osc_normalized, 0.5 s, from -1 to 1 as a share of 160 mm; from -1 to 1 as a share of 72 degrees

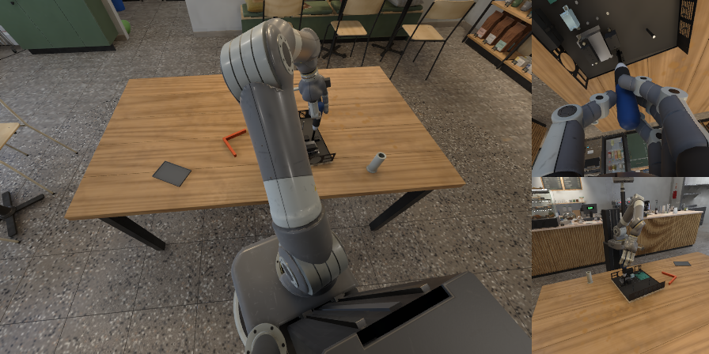R 572 -336 208, -10 -36 -93, 83 -54 12, 25, tips 0 -16 175, 30 5 173, 0 32 180, -30 7 174. Base. Head -22 57. Camera 5 131 780, 51 -20 -84, -37 -93 0

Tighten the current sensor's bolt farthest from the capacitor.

[-0.005, 0.019, 0.232, 0.000, 0.000, 0.000, 0.86, 0.000, 0.000, 0.000, 0.000, 0.000, 0.000, 0.000, 0.012, 0.006, 0.000, -0.016, -0.009, 0.000, 0.000, 0.000, 0.000, 0.000]
